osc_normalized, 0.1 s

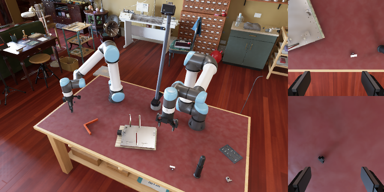R 438 -645 89, 0 1 -100, 73 68 1, 84. L 498 260 313, 2 0 -100, 0 100 0, 85. Camera 1371 488 1252, -72 -33 -61, -42 91 2

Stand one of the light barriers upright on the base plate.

[-0.023, -0.087, -0.001, -0.004, 0.006, -0.040, -0.97, 0.000, 0.000, 0.000, 0.000, 0.000, 0.000, -1.00]
